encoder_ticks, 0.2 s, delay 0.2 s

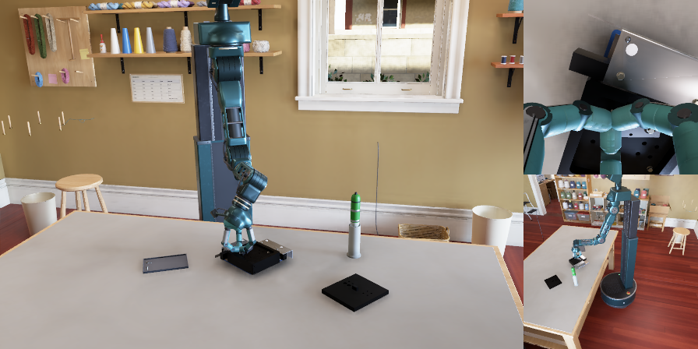R joints 0 18 78 -38 -83 -108, 503 -70 808, 0 0 -100, -30 95 0, 0, tips 0 -7 137, 7 4 138, -6 3 138. Torso joints 726. Base. Camera 1959 -369 1548, -92 24 -30, 26 96 -3
2053,2254,2933,1616,1099,823,0,0,-7,137,7,4,138,-6,3,138,726,0,0,2048

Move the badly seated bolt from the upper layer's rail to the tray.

2052,2253,2928,1618,1101,825,6,0,-11,137,10,6,137,-10,6,137,726,0,0,2048
